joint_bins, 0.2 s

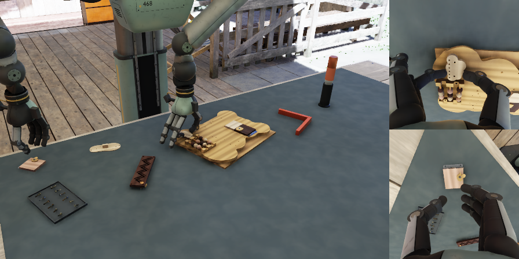R joints 64 96 -85 109 -69 -3 -30, 325 -545 84, -1 2 -100, -68 74 2, 28, tips 0 -24 145, 23 22 146, 0 22 146, -23 22 146. L joints 94 -7 -125 94 -54 -4 115, 429 -70 28, 8 -2 -100, -25 97 -4, 28, tips 0 25 129, 23 -90 139, 0 -21 131, -23 -90 138. Torso joints 739. Base. Camera 1340 -570 644, -75 44 -50, 51 86 0

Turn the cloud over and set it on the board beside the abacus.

131 128 125 128 128 128 128 55 128 128 128 128 128 128 128 128 128 128 128 128 123 130 131 125 124 125 124 26 128 128 128 128 128 128 128 128 128 128 128 128 129 128 128 128
